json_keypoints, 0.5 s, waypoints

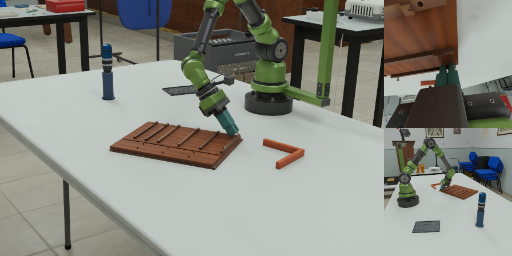R 319 187 37, -32 51 -80, -85 -53 0, 6. Camera 1341 1396 598, -55 -76 -33, -81 58 2
{"arm": {"points": [357.4, 125.5, 132.5, 330.2, 193.7, 36.7, 308.0, 179.8, 36.6]}}

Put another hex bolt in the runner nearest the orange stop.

{"arm": {"points": [356.9, 125.8, 129.9, 327.0, 192.4, 34.1, 310.1, 181.7, 34.1]}}
